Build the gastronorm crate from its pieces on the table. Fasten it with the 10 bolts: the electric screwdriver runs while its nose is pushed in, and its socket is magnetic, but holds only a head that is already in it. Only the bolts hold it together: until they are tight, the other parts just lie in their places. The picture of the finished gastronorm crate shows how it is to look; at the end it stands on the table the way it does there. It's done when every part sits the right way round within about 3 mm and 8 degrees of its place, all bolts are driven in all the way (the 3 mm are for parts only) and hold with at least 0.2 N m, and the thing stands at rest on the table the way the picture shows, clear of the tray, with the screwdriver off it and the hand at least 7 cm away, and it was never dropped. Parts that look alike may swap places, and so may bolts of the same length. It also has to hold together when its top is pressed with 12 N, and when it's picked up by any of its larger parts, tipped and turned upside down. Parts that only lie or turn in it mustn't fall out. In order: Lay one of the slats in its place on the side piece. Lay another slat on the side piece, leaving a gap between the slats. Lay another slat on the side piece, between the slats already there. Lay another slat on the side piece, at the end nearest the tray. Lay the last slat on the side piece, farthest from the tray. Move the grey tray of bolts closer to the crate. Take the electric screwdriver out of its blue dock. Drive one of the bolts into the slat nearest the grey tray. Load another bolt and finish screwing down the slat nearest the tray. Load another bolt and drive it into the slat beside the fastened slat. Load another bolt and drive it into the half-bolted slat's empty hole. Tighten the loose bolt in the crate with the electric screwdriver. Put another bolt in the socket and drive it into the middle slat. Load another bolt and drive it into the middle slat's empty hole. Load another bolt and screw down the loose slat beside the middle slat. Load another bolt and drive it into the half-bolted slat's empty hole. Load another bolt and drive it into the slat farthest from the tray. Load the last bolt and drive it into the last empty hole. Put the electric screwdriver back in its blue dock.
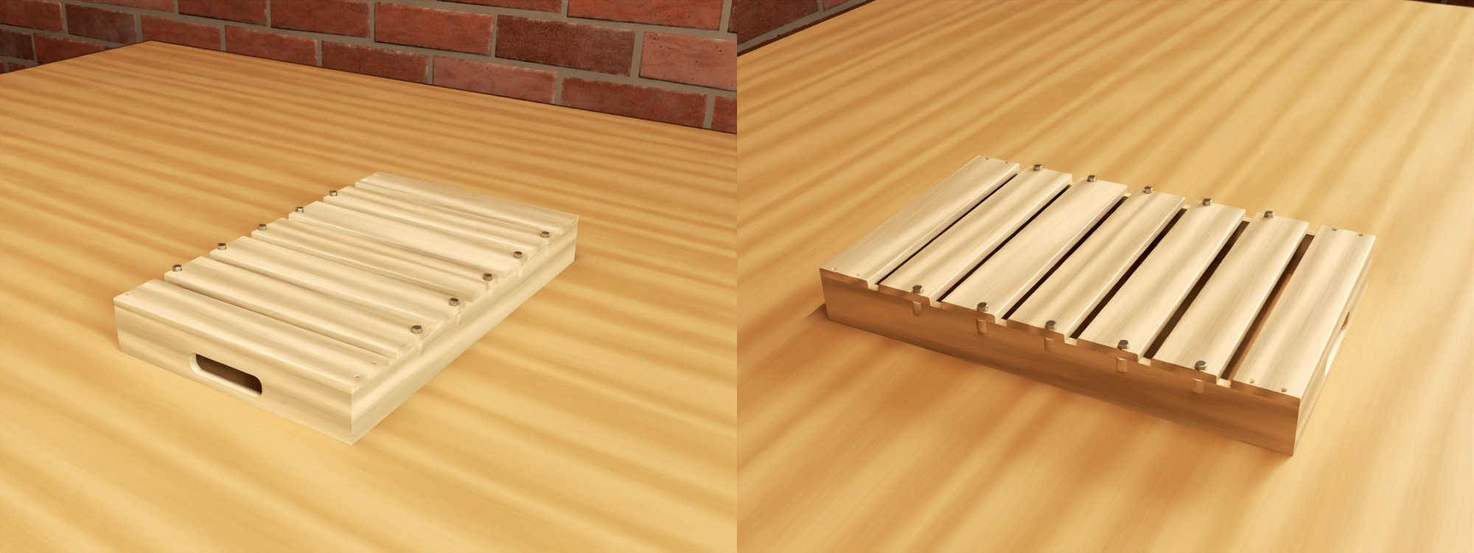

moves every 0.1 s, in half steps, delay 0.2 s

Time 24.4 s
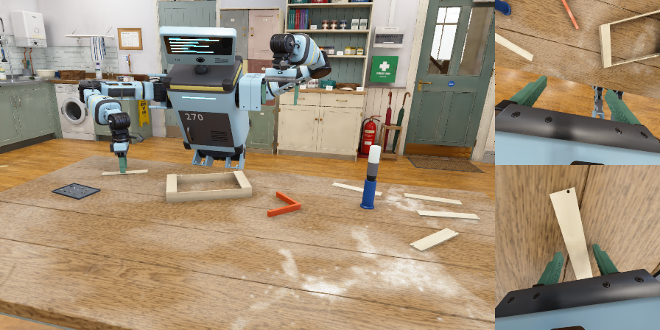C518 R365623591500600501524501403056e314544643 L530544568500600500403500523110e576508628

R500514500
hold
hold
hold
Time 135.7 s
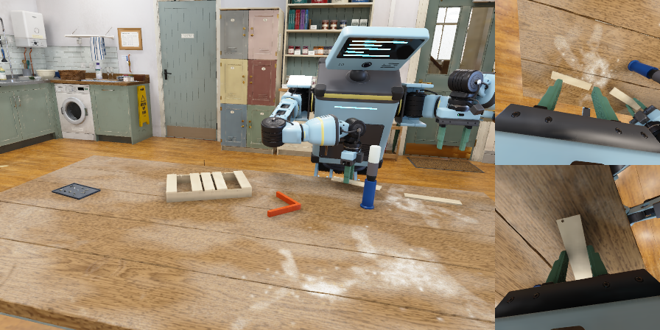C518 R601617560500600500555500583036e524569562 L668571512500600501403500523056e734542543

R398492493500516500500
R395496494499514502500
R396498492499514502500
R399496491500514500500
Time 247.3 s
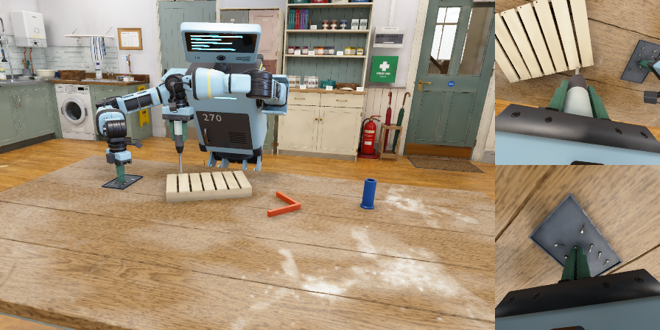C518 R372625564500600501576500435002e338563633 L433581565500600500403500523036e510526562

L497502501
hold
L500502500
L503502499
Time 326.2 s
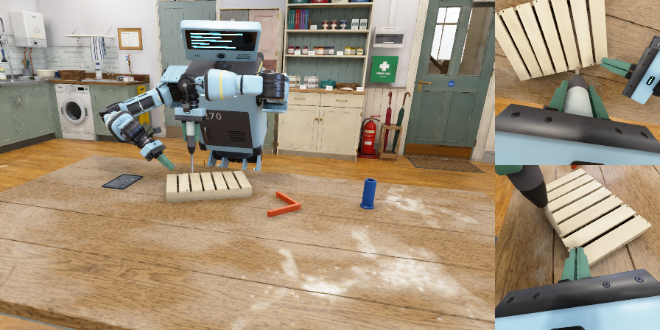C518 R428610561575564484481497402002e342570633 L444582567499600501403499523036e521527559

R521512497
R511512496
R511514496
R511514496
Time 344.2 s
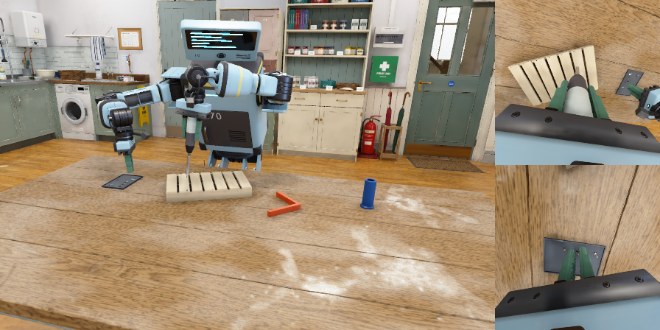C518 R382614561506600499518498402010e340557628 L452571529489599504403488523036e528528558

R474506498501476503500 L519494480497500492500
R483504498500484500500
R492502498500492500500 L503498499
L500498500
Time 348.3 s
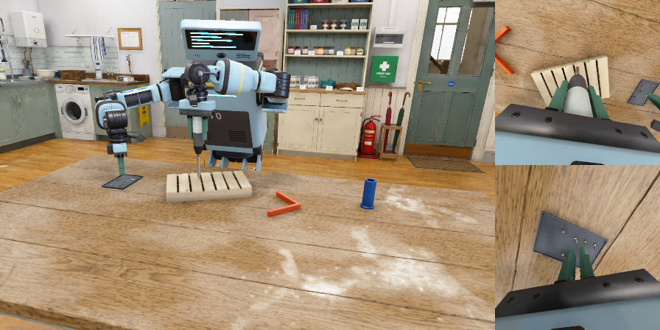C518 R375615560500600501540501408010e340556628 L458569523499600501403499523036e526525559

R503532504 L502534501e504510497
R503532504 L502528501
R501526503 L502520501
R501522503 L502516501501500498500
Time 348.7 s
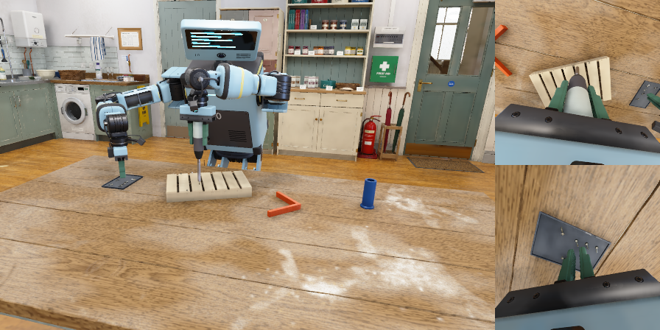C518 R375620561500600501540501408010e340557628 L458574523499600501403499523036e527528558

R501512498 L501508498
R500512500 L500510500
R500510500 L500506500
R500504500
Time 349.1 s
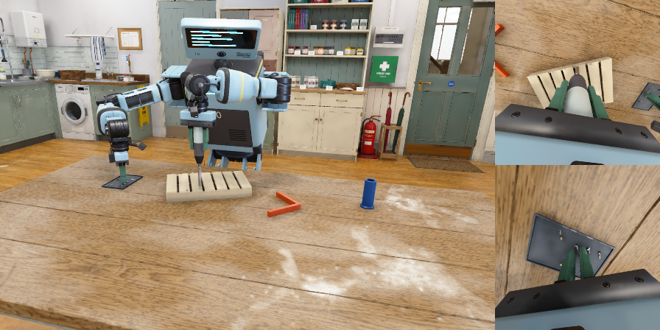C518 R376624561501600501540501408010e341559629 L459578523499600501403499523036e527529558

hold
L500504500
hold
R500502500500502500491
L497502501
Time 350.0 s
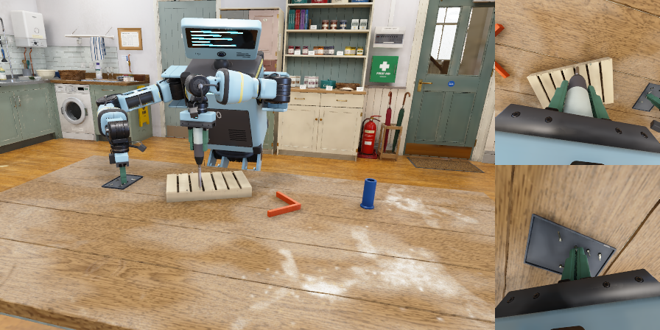C518 R376625561500600501539501408002e341559629 L458579523500600501403500523036e527530558

L501496498
L502496501
L501496503
hold
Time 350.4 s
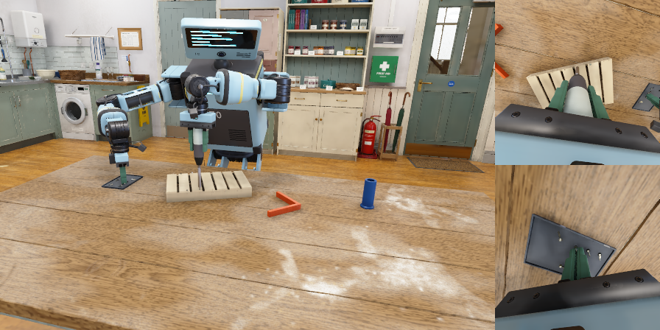C518 R376625561500600501539501408002e341559629 L458579523499600501403499523036e527530558

L499498502
hold
L498500499
hold
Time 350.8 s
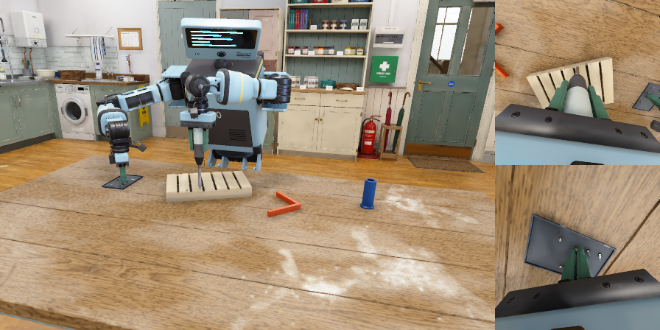C518 R376625561500600501539501408002e341559629 L458579523499600501403499523036e527530558

L500500500
hold
hold
hold
hold
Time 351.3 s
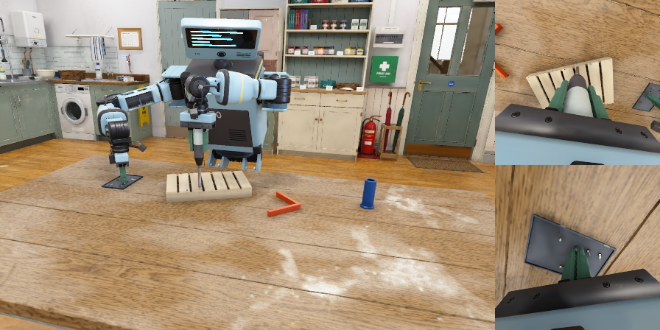C518 R376625561500600501540501408002e341559629 L458580523499600501403499523036e527530558

L500498500
L500500500
L500502500
L500502500
L500504500
L500504500
L501502498
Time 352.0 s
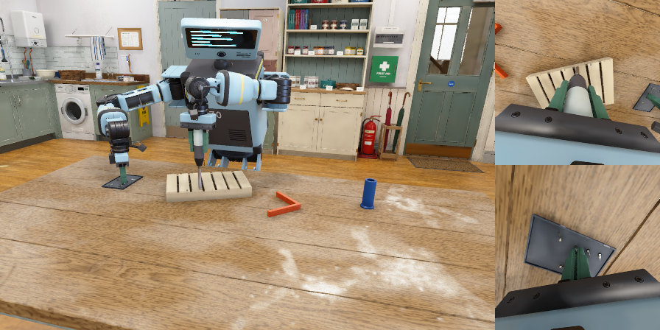C518 R376625561500600501540501408002e341559629 L458580523499600501403499523036e527530558

hold
hold
L502500501
L501500503
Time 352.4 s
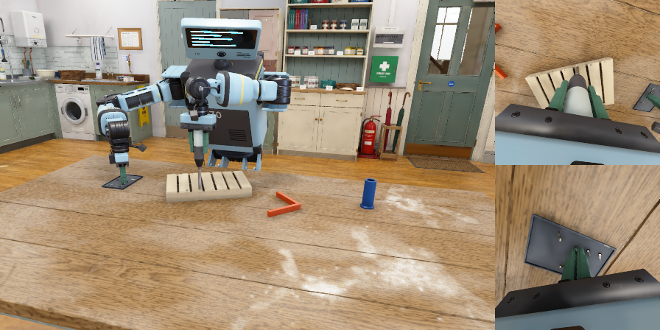C518 R376625561500600501540500408002e341559629 L459581523499600502403499523036e527531558

hold
L498500504
L496500503
L496500500
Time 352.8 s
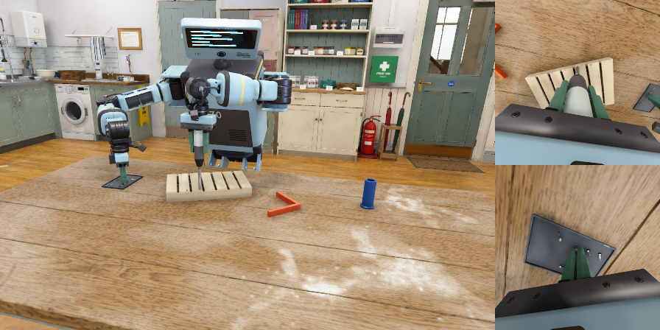C518 R376625561500600501540501408002e341559629 L459581523499600501403499523036e528531558

L495500497
L498500495
L503500495
L504500496
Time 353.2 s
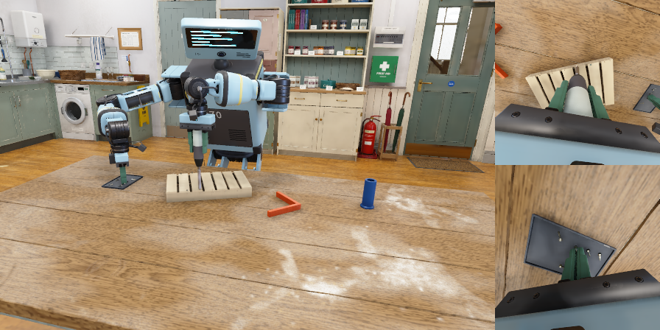C518 R376625561500600501540501408002e341559629 L458581523500600501403500523036e526531558

L505500498
L505502503
L504502504
L502502505
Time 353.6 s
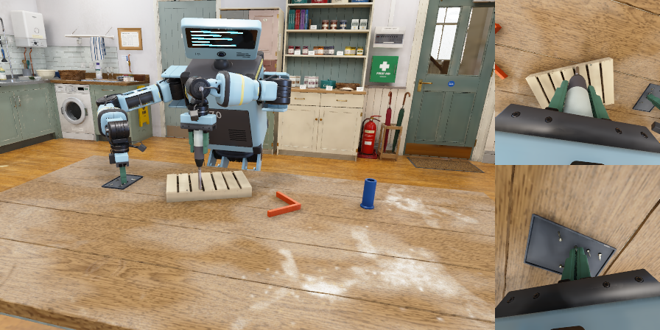C518 R376625561500600501540500408002e341559629 L459581523499600502403498523036e527531558

L497502505
L496502504
L495502502501500498500
L495502497
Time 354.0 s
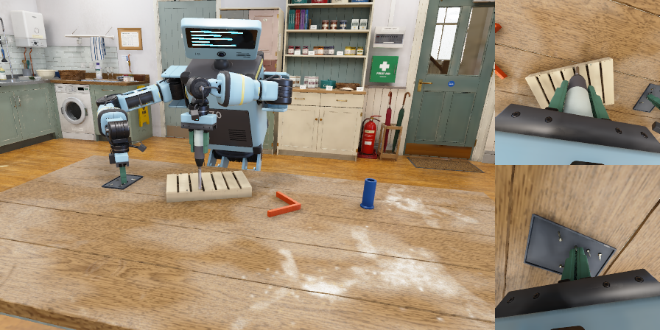C518 R376625561500600501540501408002e341559629 L459581523499600500403499523036e528531558

L496502496
hold
hold
hold
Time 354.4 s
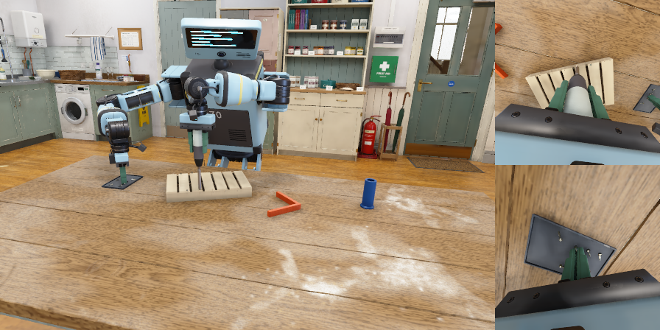C518 R376625561500600501540501408002e341559629 L458581523500600501403500523036e526531558

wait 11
R500500500
R500486500 L501502498
R502468501 L503502499
R515448492498504490500 L503504499
R537438481496508478500 L502506501
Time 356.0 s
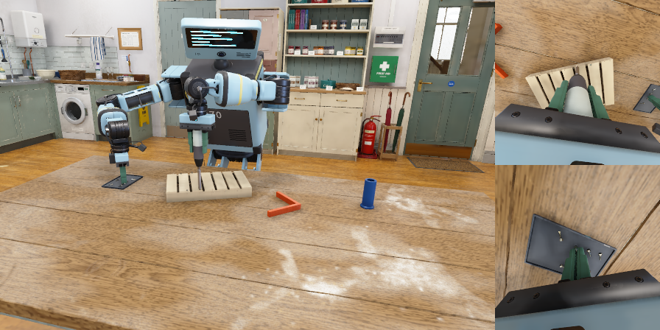C518 R376625561500600501539501408002e341559629 L458581523500600501403500523036e526531558

R565450465493516456500 L500508500
R590472451492526436500 L501510498
R600484445495530430500e516534490
R603488442499528436500
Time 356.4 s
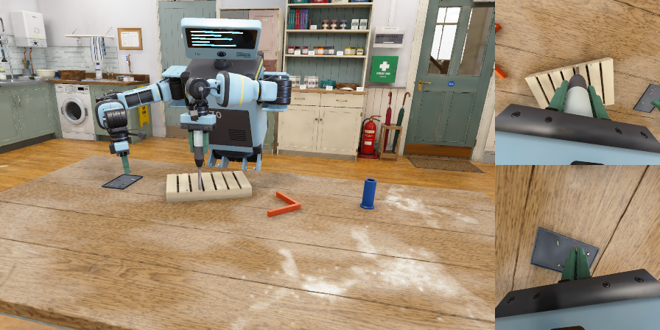C518 R384613557518598497533491406002e341557628 L458581523499600501403499523036e527531558

R601490443501526445500
R600492445507526452500
R597492446512524459500
R594494447515522465500e551526456
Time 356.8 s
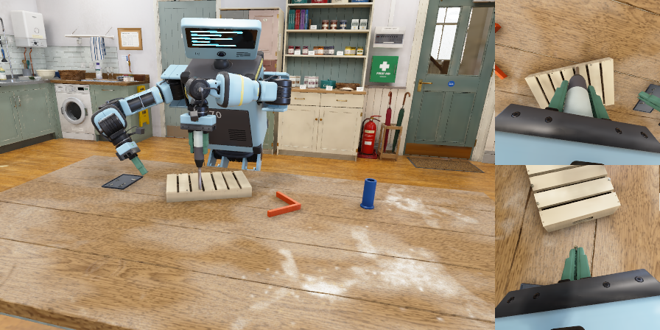C518 R406610545559580488505481402002e346566624 L458581523499600501403499523036e527531558

R593498449515522474500
R592502450518520482500
R588508459514514489500
R576514469506508496500
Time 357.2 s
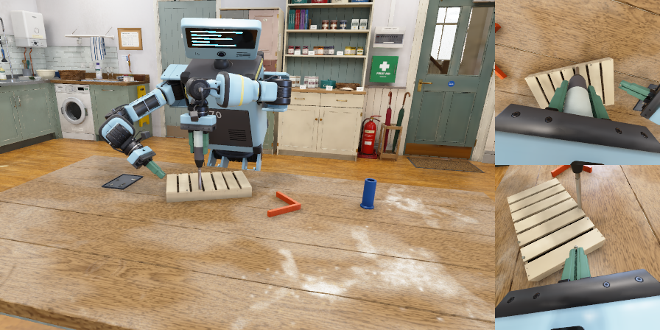C518 R426609534575564484485493401002e357572615 L458581523499600501403499523036e527531558

R551518483 L500506500
R526516493
R513514497
R508514497
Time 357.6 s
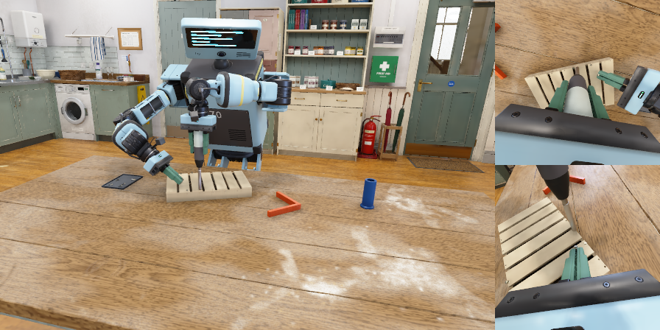C518 R442611527577561483478501402002e369574607 L459582523499600501403499523036e527531558

R509514496
R511514496
hold
R502506501
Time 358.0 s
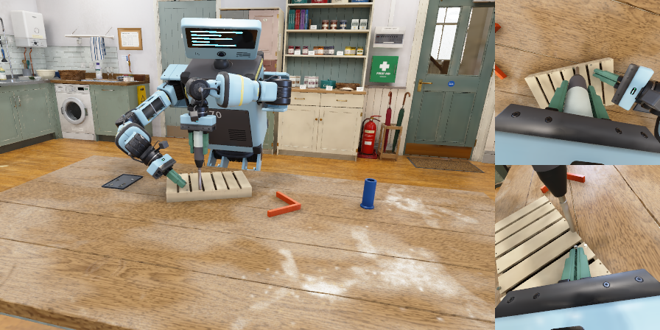C518 R445614526577561483478500402002e371576606 L458582523499600501403499523036e527531558

hold
hold
hold
hold
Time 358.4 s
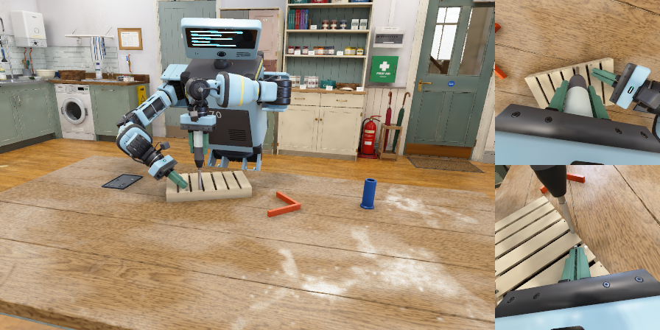C518 R446614526577561482478500403002e372576606 L458582523499600501403499523036e527531558

L501506498
hold
L501508498
L501510498
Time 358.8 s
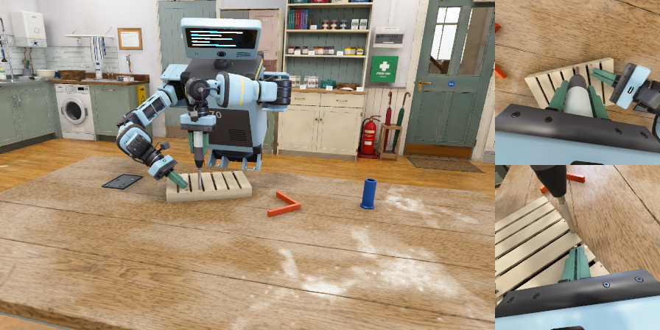C518 R446614526577561482478500403002e372576606 L458582523499600501403499523036e527532558

hold
hold
hold
hold
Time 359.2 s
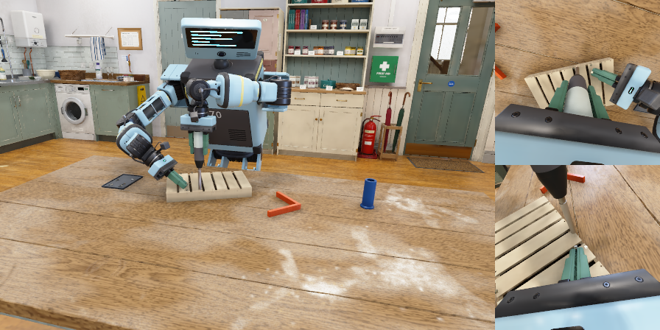C518 R446614526577561482478500403002e372576606 L458582523499600501403499523036e527532558

L501508498
hold
hold
hold
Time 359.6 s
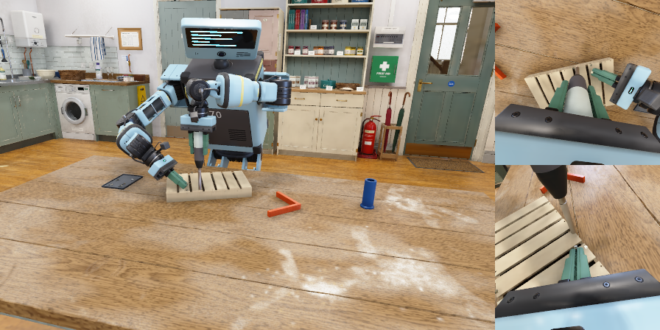C518 R446614526577561482478500403002e372576606 L458582523499600501403499523036e527532558

hold
L501508498
hold
hold
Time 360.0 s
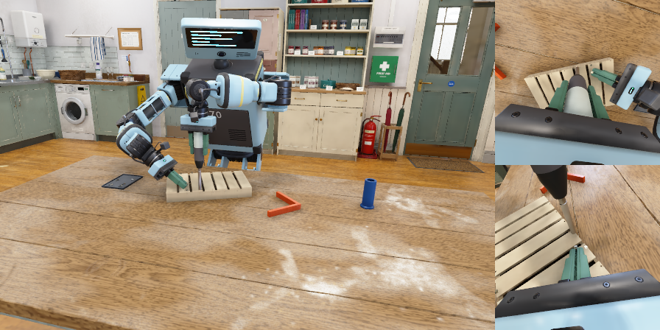C518 R446614526577561482478500403002e372576606 L458582523499600501403499523036e527532558

hold
hold
L501508498
hold
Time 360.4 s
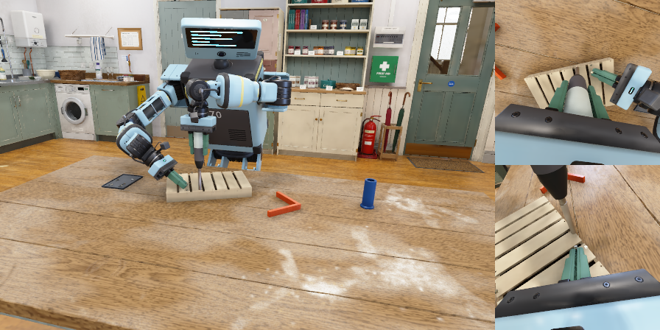C518 R446614526577561482478500403002e372576606 L458582523499600501403499523036e527532558

hold
hold
hold
hold
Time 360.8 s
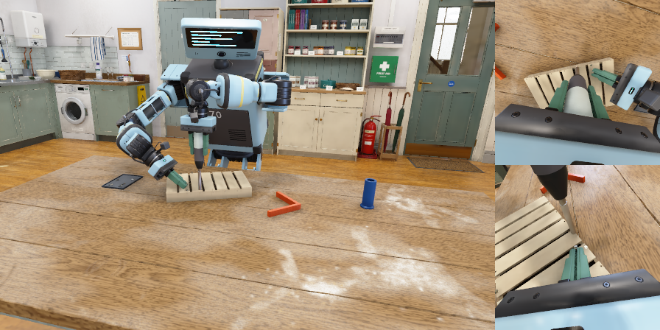C518 R446614526577561482478500403002e372576606 L458583523499600501403499523036e527532558

hold
hold
hold
hold
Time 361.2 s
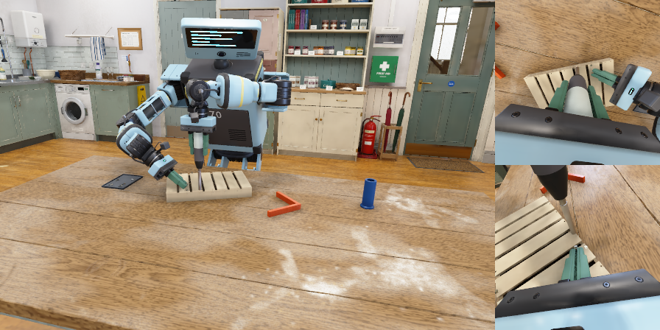C518 R446614526577561482478500403002e372576606 L458583523499600501402499522036e527532558

hold
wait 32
L501502498
L501496498
L501492498
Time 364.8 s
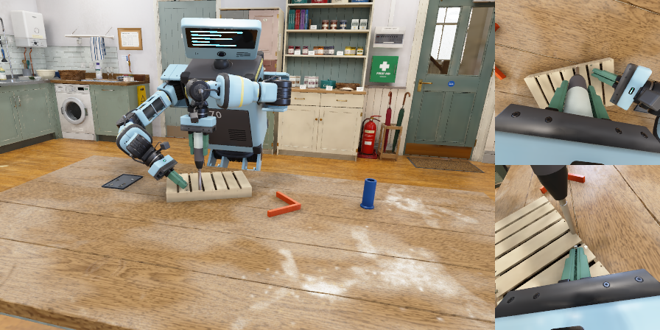C518 R446614526577561482478500403002e372576606 L458583523499600501403499523036e527532558

L501490498
L500484500
L500480500
L500482500
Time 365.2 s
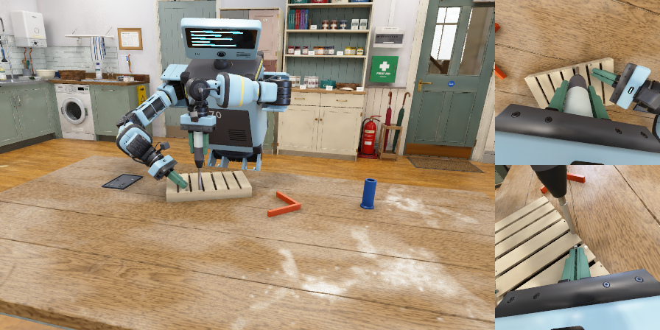C518 R446614526577561483478500402002e372576606 L459581523499600501403499523036e527532558

L500484500
R498490504 L496478507
R497472510e481482502 L493472519
R492466534 L486476545e504480502
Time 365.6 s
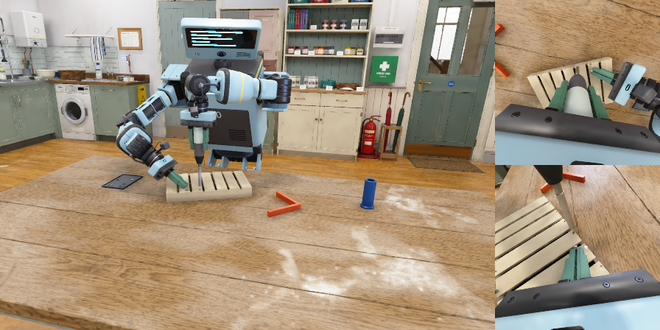C518 R446614526577561483478500402002e372576606 L459578523499600501403499523036e527530558

R484478566 L478490570
R479490590 L471498588
R480494597 L467498596
R482496592 L466498597e486492502
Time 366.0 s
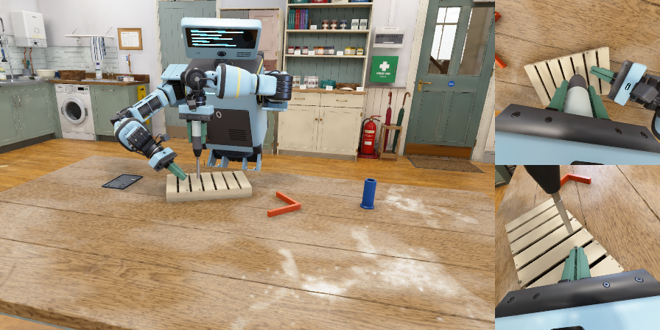C518 R443609536577562482477500403002e363574611 L455574534499600501403499523036e528527558

R483498583e447494556 L468500598
R485500564 L473500589
R489498544 L475498575
R494502524 L480500557
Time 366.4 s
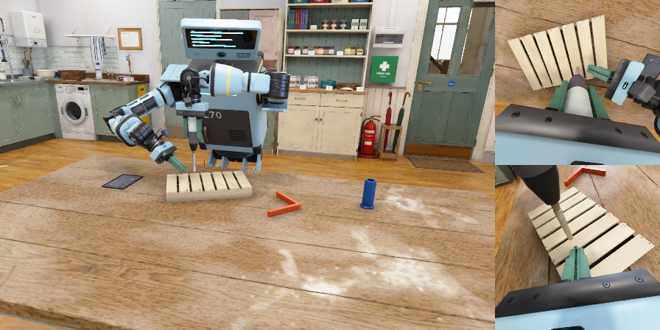C518 R439608555577561482477500403002e350574624 L448575556500600500403500523036e525526559

L486498540
L492498521
L497498505
L500498500
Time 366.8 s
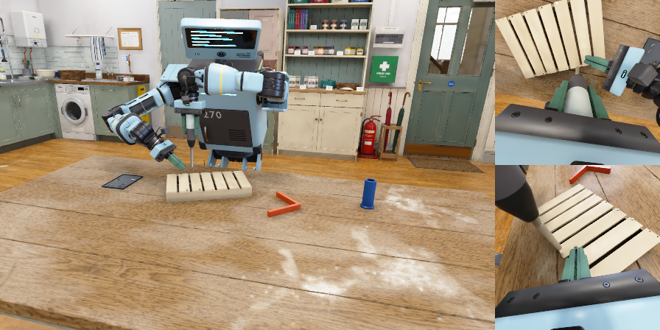C518 R438608559577561483478500403002e346573629 L444575567500600501403500523036e521525559

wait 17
R500506500 L500506500
R500516500 L502516501
R500520500 L502520501
R502516501 L500516500
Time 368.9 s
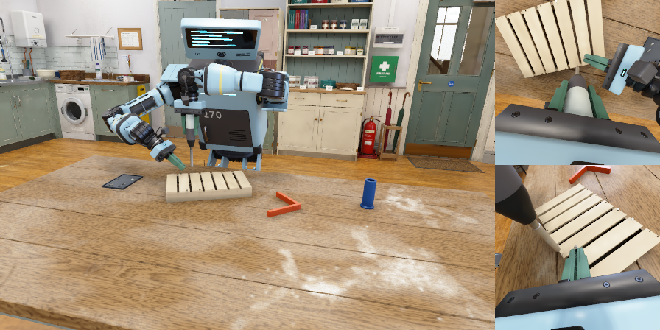C518 R438609559577561483478500402002e347573629 L444575567500600501403499523036e521526559

R501514503 L500510500
R499514502 L500506500
R500514500 L500506500
R502514501 L499506502
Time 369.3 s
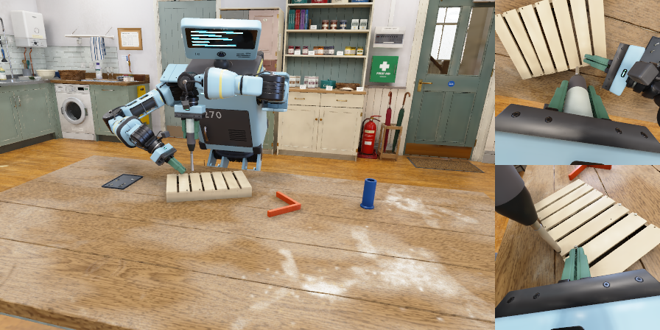C518 R438612560577561483478500402002e347575629 L444579567500600501403499523036e521528559

R502510501 L501506503
L502506501
L501506498
L500510500e497498501
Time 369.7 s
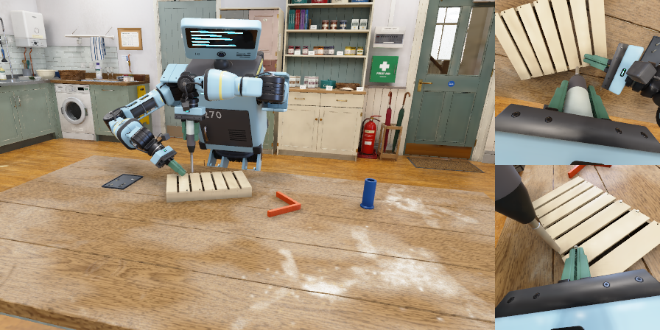C518 R438614559577561482478500403002e348576630 L444581567500600501403499523036e521529559

hold
L500506500
hold
hold
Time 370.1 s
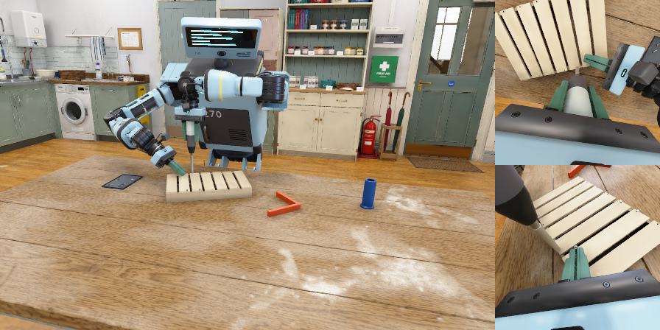C518 R438614559577561482478500403002e348576630 L444582567500600501403499523036e521528559

hold
hold
hold
hold
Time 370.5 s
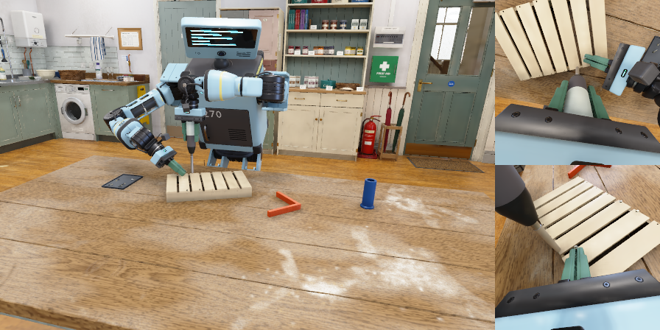C518 R438614559577561482478500403002e348576630 L444582567500600501403499523036e521529559

hold
hold
hold
hold
